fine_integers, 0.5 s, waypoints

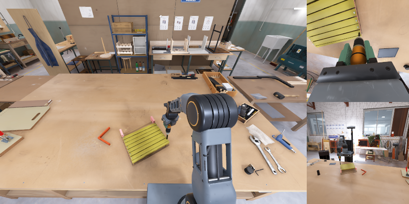R 516 69 1004, 15 8 -99, 44 -90 0, 34. Base. Camera 25 167 1620, 76 1 -65, 1 -100 0
51629,6903,100408,-30115,-6961,-2533,3439,0,0,0

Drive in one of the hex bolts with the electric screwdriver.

51647,6882,99818,-30147,-6979,-2511,2440,3,0,-9
